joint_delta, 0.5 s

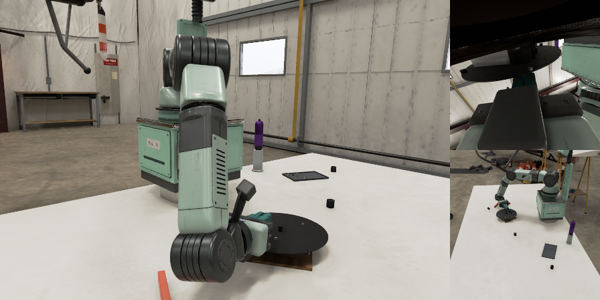R joints 29 86 -3 68 43 105 15, 389 -101 827, -34 93 -12, -94 -34 0, 6. Camera 806 -572 1091, -74 65 -19, 66 75 2

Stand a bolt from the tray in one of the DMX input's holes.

R501511501488500500501494
